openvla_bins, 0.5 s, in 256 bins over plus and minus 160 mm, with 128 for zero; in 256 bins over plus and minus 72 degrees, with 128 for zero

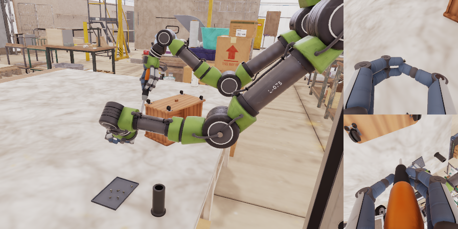R -115 -123 1112, -20 97 -12, 64 3 -77, 19, tips 0 -19 145, 12 18 146, -12 17 147. L -222 105 1006, -43 35 83, 89 31 33, 0, tips 0 5 128, 12 -4 130, -12 -4 130. Base. Camera 565, 4 -93 -35

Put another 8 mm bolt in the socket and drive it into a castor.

99 166 63 130 117 129 8 128 128 128 128 128 128 128 128 128 148 137 122 161 119 63 0 128 128 128 128 128 128 128 128 128 128 128 128
